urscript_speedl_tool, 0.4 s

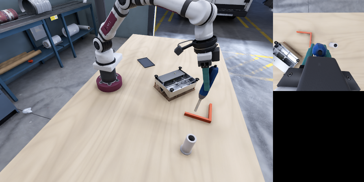R 264 321 399, 32 94 -14, -41 0 -91, 29. Camera 591, 0 66 75, 100 0 0

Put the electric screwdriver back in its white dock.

speedl(in_tool([0.012, 0.229, 0.007, -0.10, 0.00, 0.27]), a=5)
rq_move(254)
